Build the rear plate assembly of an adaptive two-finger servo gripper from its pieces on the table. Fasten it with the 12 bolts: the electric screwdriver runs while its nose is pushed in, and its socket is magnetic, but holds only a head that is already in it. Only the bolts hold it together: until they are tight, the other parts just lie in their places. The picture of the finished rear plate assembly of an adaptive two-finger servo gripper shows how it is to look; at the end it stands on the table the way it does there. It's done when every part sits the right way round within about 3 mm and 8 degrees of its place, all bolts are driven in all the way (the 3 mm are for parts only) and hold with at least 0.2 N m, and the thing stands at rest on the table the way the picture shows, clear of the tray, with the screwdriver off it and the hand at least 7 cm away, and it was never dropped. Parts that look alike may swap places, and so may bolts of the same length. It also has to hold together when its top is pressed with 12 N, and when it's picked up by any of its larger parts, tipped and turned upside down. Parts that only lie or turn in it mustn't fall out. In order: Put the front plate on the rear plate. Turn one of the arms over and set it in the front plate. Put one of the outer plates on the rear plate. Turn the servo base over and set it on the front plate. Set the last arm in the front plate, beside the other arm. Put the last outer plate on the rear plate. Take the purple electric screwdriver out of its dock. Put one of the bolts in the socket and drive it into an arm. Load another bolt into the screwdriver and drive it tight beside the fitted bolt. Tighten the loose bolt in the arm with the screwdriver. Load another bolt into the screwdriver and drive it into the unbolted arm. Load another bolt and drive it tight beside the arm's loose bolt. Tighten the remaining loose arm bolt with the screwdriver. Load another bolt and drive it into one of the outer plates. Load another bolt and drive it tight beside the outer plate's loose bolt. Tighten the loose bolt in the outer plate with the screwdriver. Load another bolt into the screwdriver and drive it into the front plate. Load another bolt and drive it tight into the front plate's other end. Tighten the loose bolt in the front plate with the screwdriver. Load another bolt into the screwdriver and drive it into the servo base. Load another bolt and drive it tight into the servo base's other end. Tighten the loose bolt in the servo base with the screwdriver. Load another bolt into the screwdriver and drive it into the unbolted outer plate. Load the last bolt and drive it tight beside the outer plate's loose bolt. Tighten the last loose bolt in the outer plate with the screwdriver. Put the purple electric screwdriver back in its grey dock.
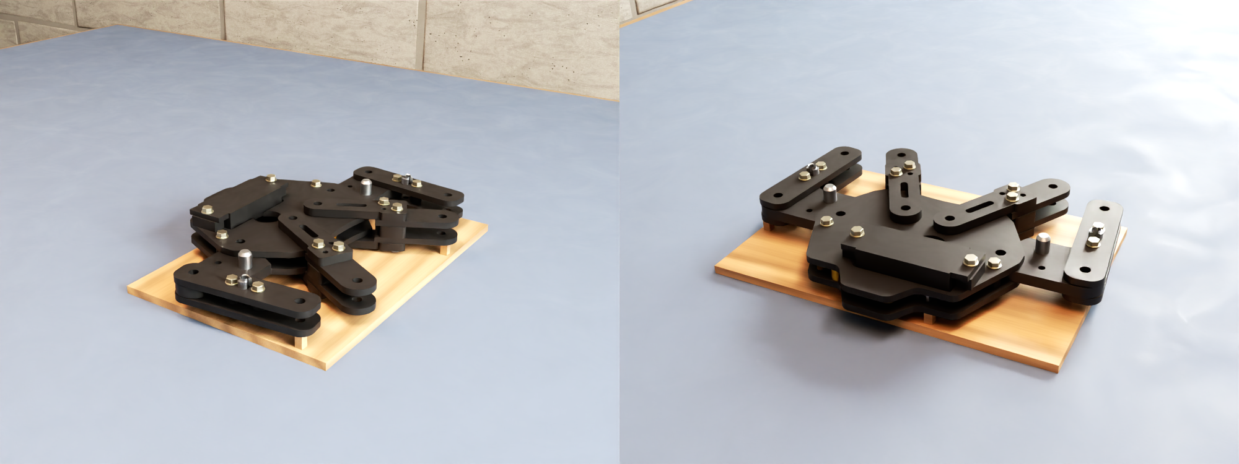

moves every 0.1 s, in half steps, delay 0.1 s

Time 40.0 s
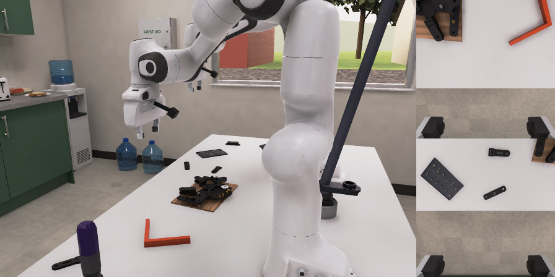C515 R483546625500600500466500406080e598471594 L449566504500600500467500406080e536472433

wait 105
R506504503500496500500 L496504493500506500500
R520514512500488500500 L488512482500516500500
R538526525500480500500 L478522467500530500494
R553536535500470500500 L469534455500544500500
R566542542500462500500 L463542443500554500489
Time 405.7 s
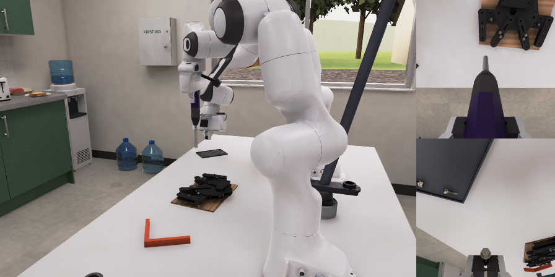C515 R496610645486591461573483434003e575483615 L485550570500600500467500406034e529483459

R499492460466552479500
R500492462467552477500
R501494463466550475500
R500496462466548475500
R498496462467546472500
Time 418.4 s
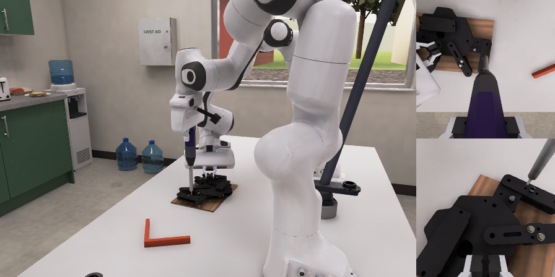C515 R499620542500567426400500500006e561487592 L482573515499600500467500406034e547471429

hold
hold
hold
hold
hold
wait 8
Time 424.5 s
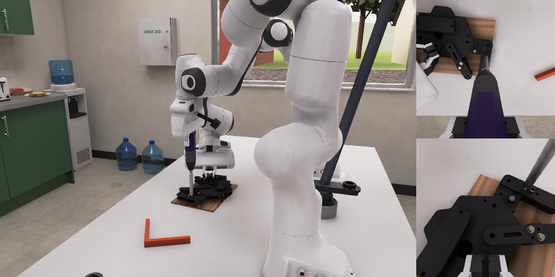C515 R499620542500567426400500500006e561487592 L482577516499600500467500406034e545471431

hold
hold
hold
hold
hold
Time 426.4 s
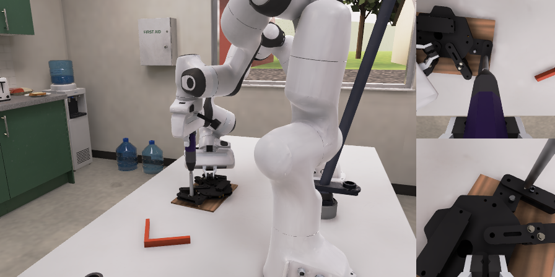C515 R499619542500567426400500500006e558493611 L482578516499600500467500406034e545471431

Re495532559
Re498532556
R499504498504500500500e497520529 L500502500
R499510498511500499500 L500504500
R501512497512500501500 L500508500
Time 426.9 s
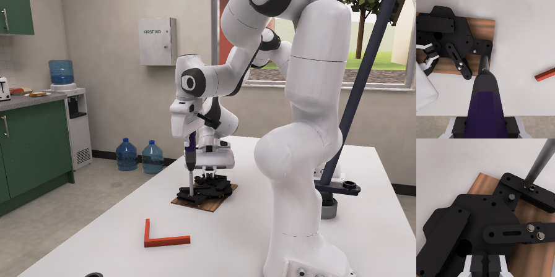C515 R499620542500569428400500499006e557499624 L482578516499600500467500406034e545471431

R501510502512500501500 L500512500
R501510502509500500500
R500510500e495504498
R501508502
R501506502
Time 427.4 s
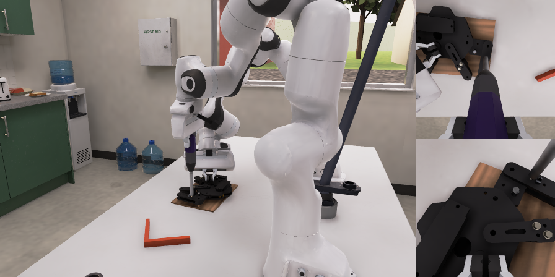C515 R499623542501574433400500499006e556498619 L482579516500600500467500406034e544471432

hold
R500502500
hold
R500502500
hold
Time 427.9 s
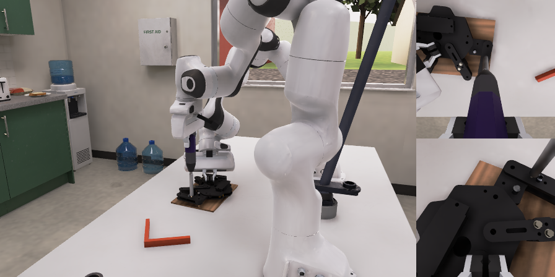C515 R499623542500574433400500499006e555499620 L482579516500600500467500406034e544471432

R500502500
hold
R500502500
hold
R500504500
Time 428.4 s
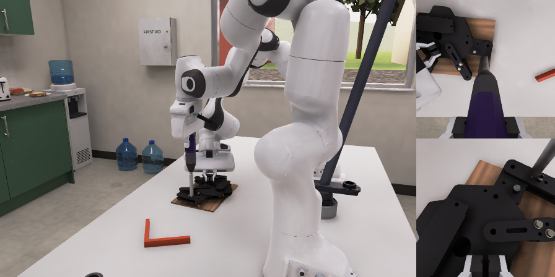C515 R499624542500574433400500499005e555499620 L482579516500600500467500406034e544471432

hold
R498506501
hold
hold
hold
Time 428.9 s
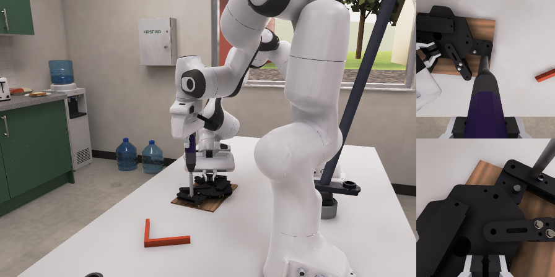C515 R499624542501574433400500499005e555500620 L482579516500600500467500406034e544471432

hold
hold
hold
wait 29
L500502500
L499496498
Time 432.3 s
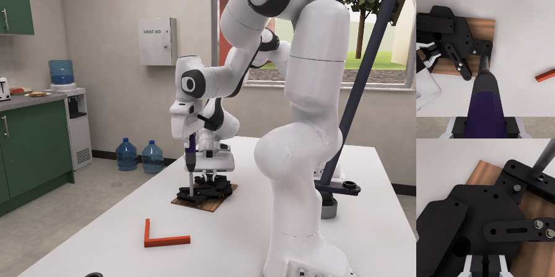C515 R499624542501574433400500499005e555500620 L482579516499600500467500406034e544471432

L499488498
L500484500
L499472503
L499466503
R497494504 L500466500
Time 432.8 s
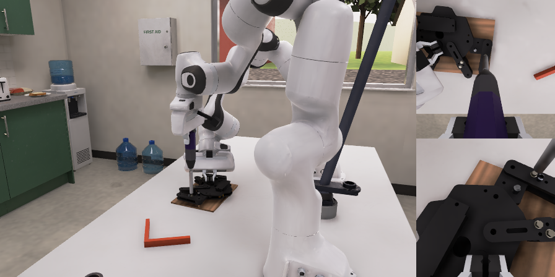C515 R499624542501574433400500499005e555500620 L482575516499600500467500406034e546471430

R498478510 L500466500
R493460522503496505500 L500466500
R487452534504488512500 L499466503
R470462550507476521500 L499466503
R452480567510462531500 L500466504
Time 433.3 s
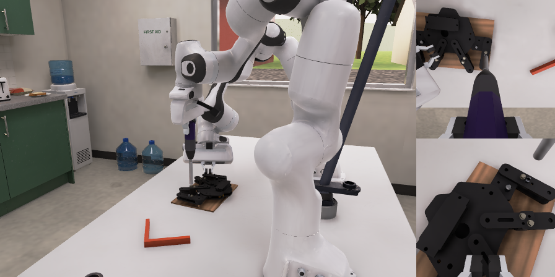C515 R497616548500576434400494493006e561493618 L482566516499600500467500406034e549471427

R442494574512454535500 L499466507
R438500576513452536500 L500468509
R438502571510452536500 L499468512
R441502572512452535500e491522525 L500470513
R446502572512452535500 L500472518
